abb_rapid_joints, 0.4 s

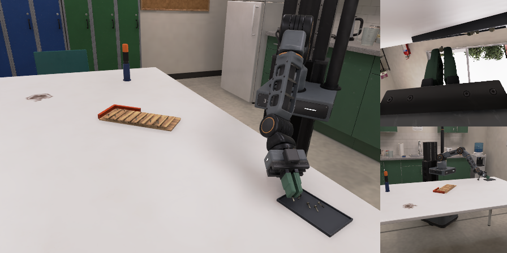R joints -8 65 79 131 30 31, 716 167 42, 72 49 -50, -56 83 0, 6. Torso joints 480. Base. Camera 1357 215 469, -80 -43 -41, -49 87 3
MoveAbsJ [-8.3,64.7,79.1,131.5,30.2,30.6], vmax, fine, tool0;
g_MoveTo 6.0;
Set_torso [479.9];
Set_base [0.0,0.0,0.0];

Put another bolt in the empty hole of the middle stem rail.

MoveAbsJ [-3.8,61.1,83.5,120.5,33.6,29.4], vmax, fine, tool0;
g_MoveTo 0.0;
